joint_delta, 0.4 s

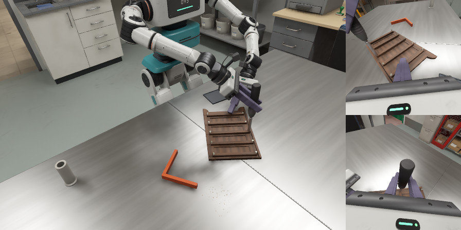R joints 95 31 -116 66 -60 22 -20, 728 -123 158, 59 49 -64, 64 -77 0, 31. L joints 59 15 -78 63 -80 34 -48, 588 -104 37, 25 -78 -57, -95 -30 0, 0. Torso joints 333. Base. Camera 1119 -747 703, -65 41 -64, 58 81 -8

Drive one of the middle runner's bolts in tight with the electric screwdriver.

R488494506487503504489469 L499494496486500507497500 B500500500
